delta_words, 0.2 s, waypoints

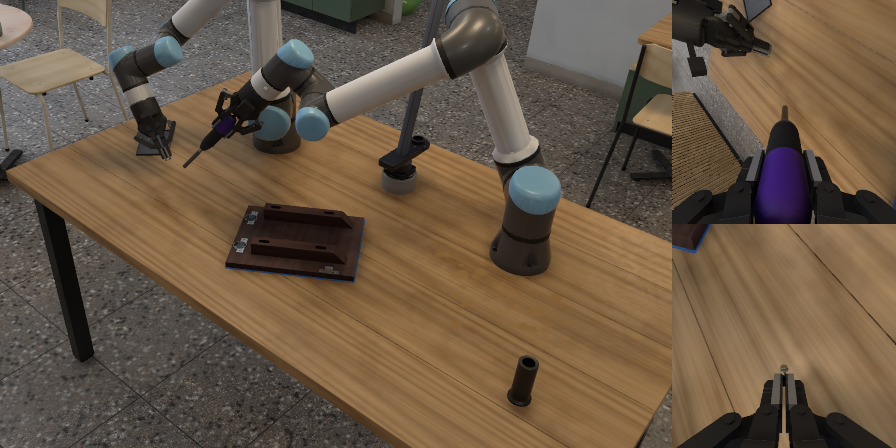R -441 1033 1750, 40 83 -38, -90 30 -30, 2. L -247 870 1609, -66 75 9, 74 66 -13, 31. Camera 1866, 2 59 81, 100 -4 0

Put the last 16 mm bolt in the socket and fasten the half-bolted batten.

R right 14 up 9 near 53 tipnear 11 ccw 28 tipleft 1 close 2 L left 1 away 2 tipleft 1 close 10
